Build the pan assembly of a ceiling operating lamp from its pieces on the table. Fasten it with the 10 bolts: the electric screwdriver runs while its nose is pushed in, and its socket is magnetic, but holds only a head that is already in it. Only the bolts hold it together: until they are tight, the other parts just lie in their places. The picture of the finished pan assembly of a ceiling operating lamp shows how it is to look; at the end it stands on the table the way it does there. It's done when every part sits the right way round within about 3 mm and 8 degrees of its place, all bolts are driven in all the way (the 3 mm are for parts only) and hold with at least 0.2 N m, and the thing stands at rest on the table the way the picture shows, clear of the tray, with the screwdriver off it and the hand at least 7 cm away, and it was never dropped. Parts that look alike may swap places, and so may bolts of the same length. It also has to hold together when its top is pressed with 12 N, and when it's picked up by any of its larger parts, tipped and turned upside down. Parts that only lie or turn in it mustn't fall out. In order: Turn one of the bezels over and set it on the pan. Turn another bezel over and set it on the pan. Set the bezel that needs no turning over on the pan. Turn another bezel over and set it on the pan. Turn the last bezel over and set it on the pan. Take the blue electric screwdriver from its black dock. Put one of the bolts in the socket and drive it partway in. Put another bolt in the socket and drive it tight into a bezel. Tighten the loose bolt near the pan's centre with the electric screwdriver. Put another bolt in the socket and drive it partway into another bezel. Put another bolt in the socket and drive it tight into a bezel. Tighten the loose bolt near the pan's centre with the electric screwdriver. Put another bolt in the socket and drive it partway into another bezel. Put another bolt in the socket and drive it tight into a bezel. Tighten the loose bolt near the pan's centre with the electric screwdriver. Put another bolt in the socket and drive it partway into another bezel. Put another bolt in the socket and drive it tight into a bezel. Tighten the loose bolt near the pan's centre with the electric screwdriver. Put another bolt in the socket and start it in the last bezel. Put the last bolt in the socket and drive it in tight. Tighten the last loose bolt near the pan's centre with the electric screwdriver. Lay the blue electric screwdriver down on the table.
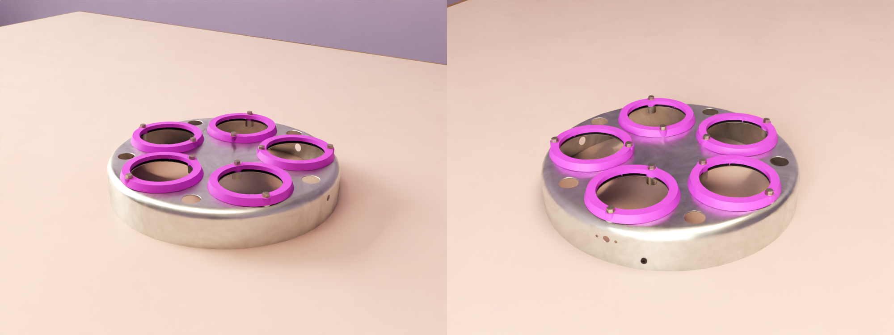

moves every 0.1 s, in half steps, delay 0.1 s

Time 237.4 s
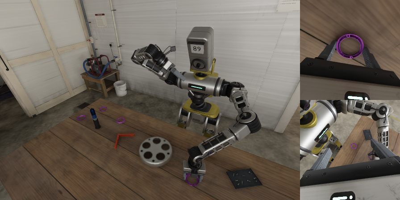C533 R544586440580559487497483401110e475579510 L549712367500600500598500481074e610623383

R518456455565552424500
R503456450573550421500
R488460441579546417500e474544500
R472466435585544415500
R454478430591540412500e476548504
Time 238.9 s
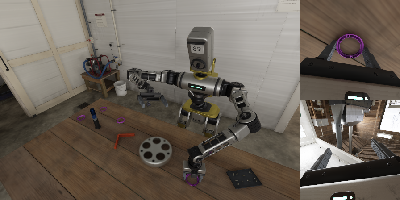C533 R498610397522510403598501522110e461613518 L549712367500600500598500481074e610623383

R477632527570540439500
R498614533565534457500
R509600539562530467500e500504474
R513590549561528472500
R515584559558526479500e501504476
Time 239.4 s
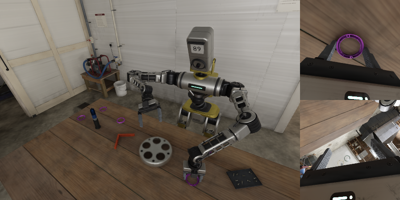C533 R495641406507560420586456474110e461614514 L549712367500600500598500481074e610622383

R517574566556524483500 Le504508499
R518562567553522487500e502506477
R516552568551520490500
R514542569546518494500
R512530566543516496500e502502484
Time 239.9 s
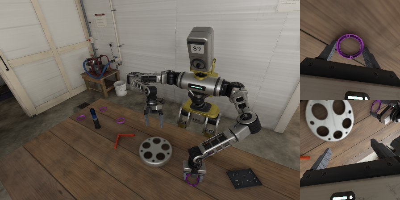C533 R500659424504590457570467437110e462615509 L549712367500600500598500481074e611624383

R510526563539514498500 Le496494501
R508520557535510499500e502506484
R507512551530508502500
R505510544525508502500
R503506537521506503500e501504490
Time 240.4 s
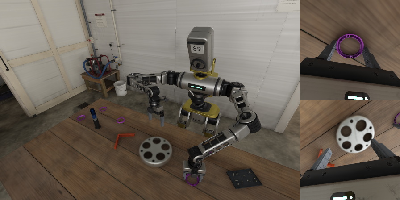C533 R502664439501599487562489423110e462616506 L549712367500600500598500481074e610623383

R503502529518504502500 Le502502499
R503502522513504501500
R500502514508502502500
R500498507
R502500503502500499500
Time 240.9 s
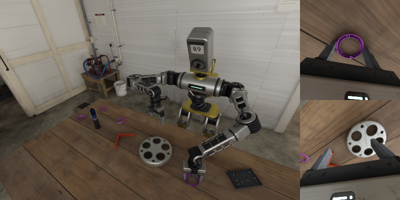C533 R503665445499600500560500420110e462618505 L549712367500600500598500481074e610623383

R500500500
hold
hold
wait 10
R503502498498500497500 L500492500
R513504491491500487500 L499472498
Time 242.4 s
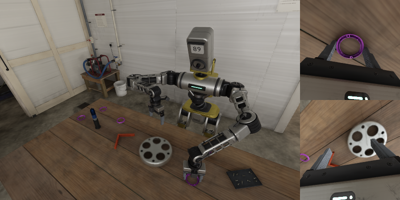C533 R503665446500600500560500420110e462618505 L549712367500600500598500481074e611623383

R523506485484500475495 L498446501502498503500
R533508478475500462500e495520547 L497420514505492508500
R542510473469500453496 L495412529514484517500
R545508473466500448500 L490422550526472528500
R546510472465500446497 L488444565536464536500
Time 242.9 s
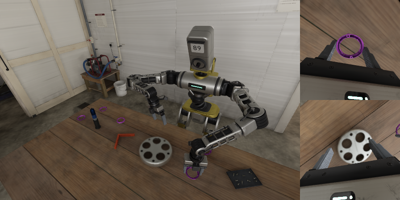C533 R511667440531593480554466423101e461624516 L548694372490599506599511490074e621614382

R545506470464500445500 L484456570540460539500
R543502471464500445496 L482468571544462538500
R540502474465502446500 L481472570547464536500
R539500472465502446497 L485474568551466534500e562536507
R537498473465500446500e512556511 L486472566554468531500
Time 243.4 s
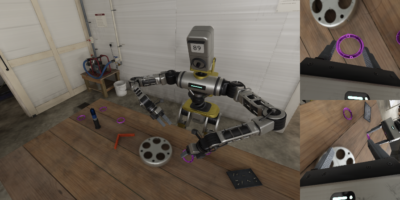C533 R523668433569557455525423442091e463636527 L543684390452581532586538533074e640620382

R537498476466500448496 L487472568556470530500
R533496478465500451500 L486468566557474529500
R530498483471502457500 L488466565559478528500
R520498487479502468500e536576500 L488464563562482526500
R512498492485500481500 L493466562562486526500e532594534
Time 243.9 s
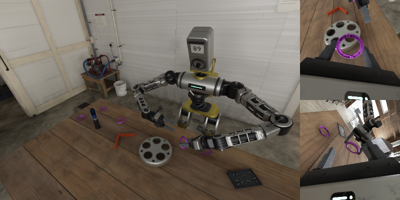C533 R531668427583508445487407467087e470655527 L540675408425542550564529571074e652635386

L495468561561490524500e527610545
R502500499499500498500 L496472553555492521500e519602547
L497478540541496516500
L498488525525500510500e503550529
L498494511511500505500
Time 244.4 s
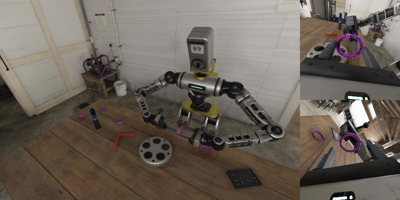C533 R532667426583501445481406471087e472659527 L539668421416503555555502584074e656657396

L499500503504500502500
hold
hold
hold
hold
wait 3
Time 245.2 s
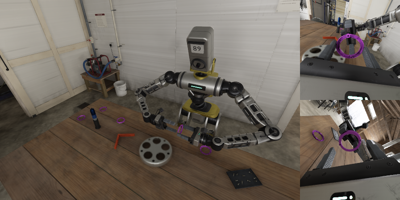C533 R532667426583501445482406471087e472658527 L539668422417500555555500583074e656658397

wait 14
R500500500500500500503
R507500496e505512497
R517500489499500498495
R523500485e512524482
R524500482500498500497e516524480
R522502483
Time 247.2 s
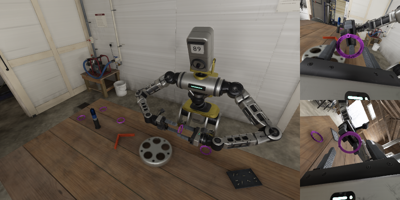C533 R536667424583500445481406471082e474663524 L539668422417500555555500583074e656658397

R521504484
R514502488
R507500496499500498500
hold
hold
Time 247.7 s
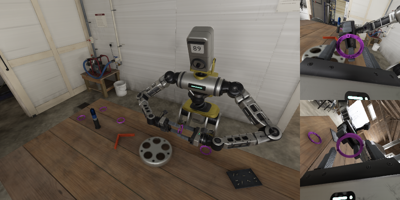C533 R540668421584499445481406472082e476665521 L539668422417500555555500583074e656658397

R500502500500500500495
hold
R500500500
R500500500500500500495
hold
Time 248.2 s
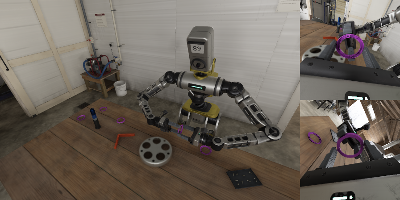C533 R540668421584499445481406472074e476665521 L539668422417500555555500583074e656658397

R500500500500500500495
hold
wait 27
L500500500500500500514
L500500500500500500513
hold
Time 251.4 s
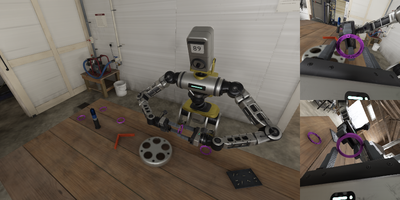C533 R540668421584499445481406472074e476665521 L539668422417500555555500583087e656658397

hold
L510500493
L527500482e524498511
L547506474493500493500e541486511
L562518471480500477500e552458506
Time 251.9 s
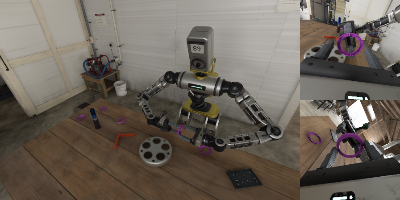C533 R540668421584499445481406472074e476666521 L544668419417502555555500584087e661657399

R496504498506500506500 L562532478465502461500
R491512494513500516500 L551544490454504449500
R484522487523500528500 L544550498449506440500
R478532481534500540500 L542548499447508437500
R470540479540502550500 L546546496447508437504
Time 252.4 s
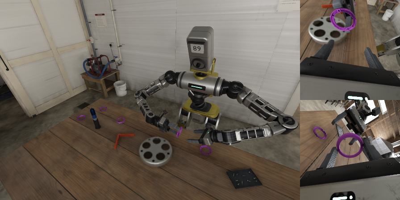C533 R537672418582524448498410457074e469655516 L558679416434560545561508579087e666638394

R464544478545504557500 L547546495447508437500
R460544479547506560500 L551546493447508434500
R457542478548506562500 L553546494449510433497
R454540477548508562500 L561552498455510439500
R452538479545508561500 L569560503464508449500
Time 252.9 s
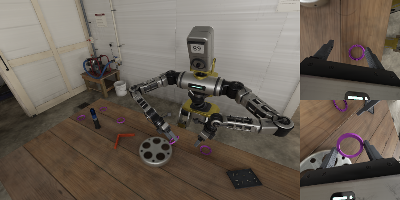C533 R526684413551580467536446424074e466635495 L572692415484598510571504570088e649635385

R450540478543508562500 L563558504478506467500
R444544472542508561500e550456393 L547544505489504483500
R439546466535508554500 L528526506e509504503
R439548461525506538500
R449542466514502522500
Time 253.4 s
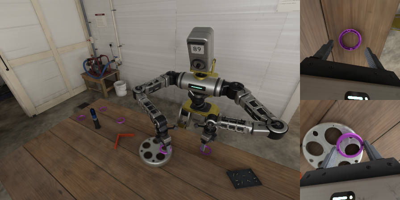C533 R510695405503600497545496411074e478626470 L583701416500600499573501568088e647637385

R466536477505500508500
R481522486
R494510494500500500500
hold
hold
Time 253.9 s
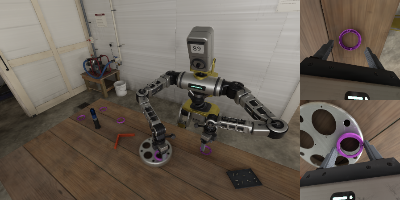C533 R505700401499600500545501410074e481629467 L582701416500600500573500568088e647637385

hold
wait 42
R500506500
R500512500
R501516502
R501514502
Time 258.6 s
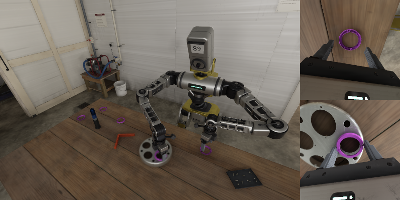C533 R505702401500600500545501411074e481630467 L582701416500600500573500568088e647637385

R500508500
hold
hold
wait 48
R498500501500502500514
R498500501500502500508
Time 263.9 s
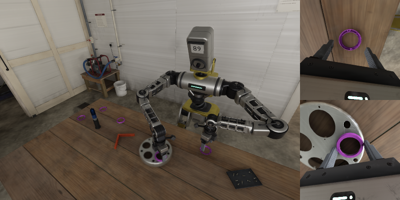C533 R505704402500600500544500410082e481630467 L582701416500600500573500568088e647637385

R500500500500500500500
hold
R502498499 L500504500500500500503
R500486500 L500522500
R499472498 L502538499500500500495
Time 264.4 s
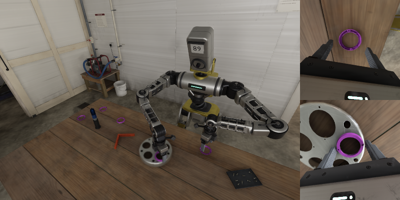C533 R505702402500600500544500410082e481630467 L582703416500600500573500568091e647638386

R499460498 L502538499
R502456499 L500532500
R503462501 L498528501
R501474502 L498522501
R501488502 L500512500
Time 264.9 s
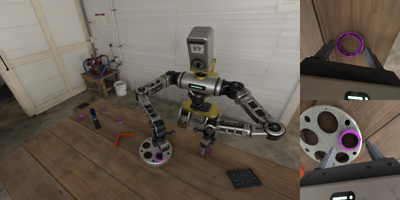C533 R506693401500600500544500410082e480625468 L582712416500600500573500568086e647642387

R500496500 L500504500500500500503
hold
L500498500500500500495
hold
hold
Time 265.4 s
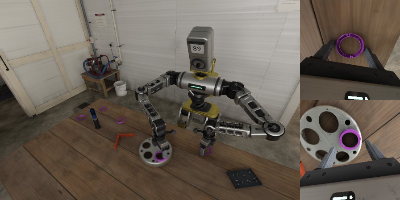C533 R506692401500600500544500410082e480625468 L582712416500600500573500568083e647642387

L500500500500500500495
hold
L500500500500500500495
hold
L500502500500500500495
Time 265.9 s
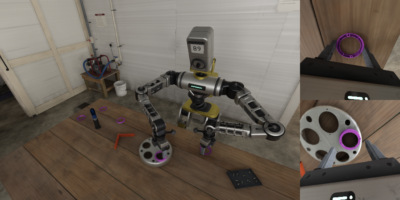C533 R506692401500600500544500410082e480625468 L582712416500600500573500568074e647642387

hold
L500500500500500500495
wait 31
R501500502499500498500 L500498500
R509496506493496490500 L500482500
R518490512486492478500 L497460499
R528480520474488464500e453510564 L490434499504500507500
R535474525466486455505 L479416502509500513500
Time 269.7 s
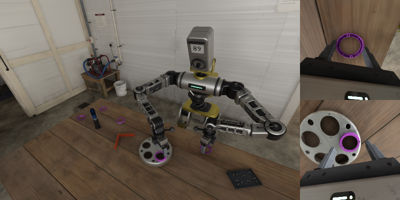C533 R509690404515598490548484414082e474627475 L582704416498600501573501568074e648639386

R539468530461484451500 L461416506519500528500
R541470533461484451500 L444428510530502542500
R539468534458484451497 L437444513537502552500
R539466534457486452500 L434456512536500555500
R537464535455488453500 L433464511536500558500
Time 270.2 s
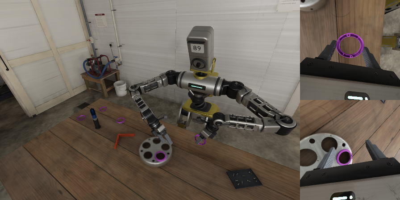C533 R520682412557573462540435436084e464637501 L568686418462589526572511569074e659635389

R537464535455488453500 L434466510536500558500
R535464535453490454500 L436464508537500557500
R533462536453492457500 L436462508536500555500
R530462535454494459505 L439460509535500556500
R528466532458496461500 L441460508535500556500
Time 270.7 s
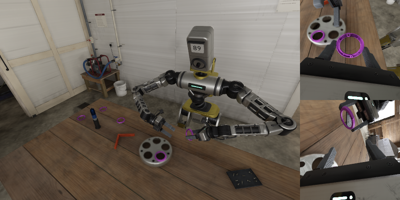C533 R529671422581524446512404474086e468653522 L551676421426546550564522574074e663643394

R521474525466498470500 L444462506533500555500
R514482517477500479497 L448464505532500548500e470584527
R507490510488500489500 L462472501524498537500
L476482499515498526500
L488490500507500514500
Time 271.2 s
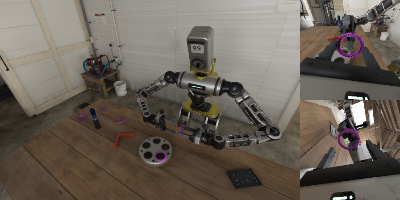C533 R532667426583500444496400493086e473661528 L539668422416502555553526580074e657662400

hold
hold
hold
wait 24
R505500497500500500503
R513500491
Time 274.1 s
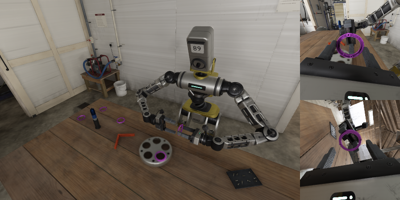C533 R532667426583501444496400492087e474661527 L539667422417500555553526581074e656663401

R522500486499500498494
R525500484497500499500
R524500482497500499497
R521500484
R517498489
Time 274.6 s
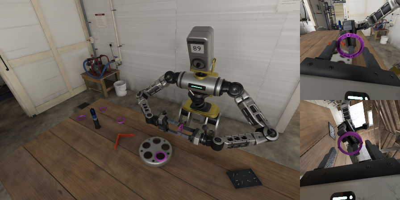C533 R538667422583499445495400494082e475665522 L539667422417500555553526581074e656663401

R508500495
hold
hold
R500500500500500500495
hold
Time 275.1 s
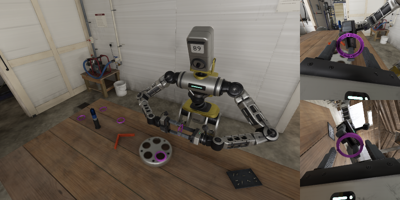C533 R539667421583499444495400494080e475665521 L539667422417500555553526581074e656663401

R500500500500500500495
hold
R500500500500500500495
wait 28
L500500500500500500514
L500500500500500500513
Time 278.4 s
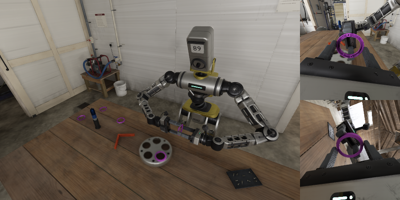C533 R539667421583499444495400494074e475665521 L539667422417500555553526581085e656663401

hold
hold
L503500498
L520500487e517500508
L541498475496500498500e535496513
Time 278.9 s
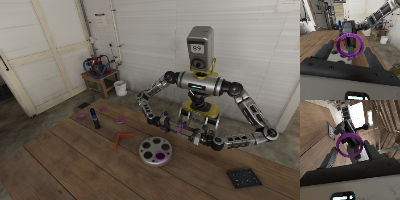C533 R539667421583499444495400494074e475665521 L540667421417500555553526581087e657663401

L562494464481500493500
R500500500499500503500 L572488457462504489500
R496508501500498514500 L570484461441508483500
R492518498503498529500 L564482470428512478500
R488528496506496549500 L562482474425518473500
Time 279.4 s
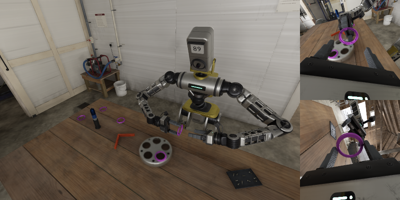C533 R539669421583508445506400494074e473662520 L558664411421532552561549562087e671646400

R483536497508494564500 L561482472426524472500
R477540498509490573500 L561482469429530472500
R473542499512484576500 L564480470433534470500
R470542498514480577500 L567476471436540468500
R468542499516478576500 L568474469440544463500
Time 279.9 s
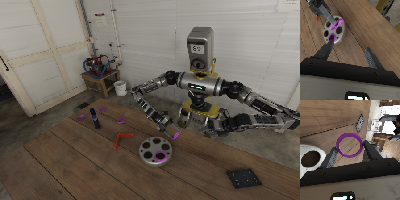C533 R533680420565563458565425490074e465644508 L575659403449579534585552505087e672633396

R467540500518474574500 L568474469445546460500e465472473
R465538501521470572500 L567472471449548459500
R466536503526468569500 L563474473456548459500
R465540501528468565500 L556476475468544461500e470468479
R457546497527470556500 L541482483477532469500e482462488
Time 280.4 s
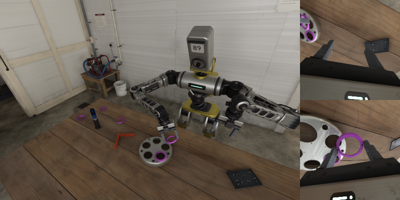C533 R523690421519597487598481504074e469633485 L592652395490599506588511453087e664626390

R453552495523476542500 L525488491487520480500
R463548495513486523500 L511494498495512489500e495486496
R478536495505494508500
R489518498 L500500500500500500500
L500502500
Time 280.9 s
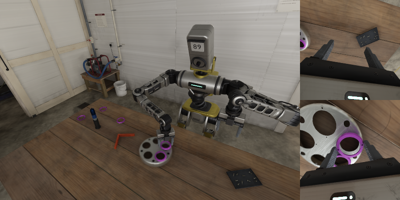C533 R515700419500600500599500515074e474633477 L595650394500600500583500445087e662622389

hold
hold
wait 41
R499504498
R501510497
R502514499
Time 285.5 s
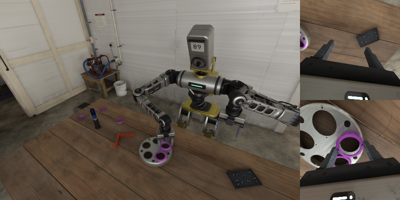C533 R515701419500600500599500515074e474633477 L595650394500600500583500445087e662622389

R503516501498500501500
R501512502
R500506500
hold
hold
